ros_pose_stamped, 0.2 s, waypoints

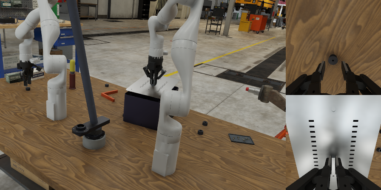R 422 -20 216, 9 2 -100, 20 -98 0, 8. L 169 769 58, 0 0 -100, -86 -51 0, 42. Camera -730 -706 627, 79 51 -35, 57 -82 10
right_pose: {position: {x: 0.4218, y: -0.0202, z: 0.2160}, orientation: {x: -0.994, y: -0.099, z: -0.044, w: 0.006}}
right_gripper: {position: 0.0075}
left_pose: {position: {x: 0.1689, y: 0.7693, z: 0.0583}, orientation: {x: 0.869, y: -0.494, z: -0.002, w: 0.001}}
left_gripper: {position: 0.0422}

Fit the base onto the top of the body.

right_pose: {position: {x: 0.4213, y: -0.0200, z: 0.2145}, orientation: {x: -0.994, y: -0.103, z: -0.045, w: 0.006}}
right_gripper: {position: 0.0003}
left_pose: {position: {x: 0.1689, y: 0.7695, z: 0.0592}, orientation: {x: 0.868, y: -0.497, z: -0.002, w: 0.002}}
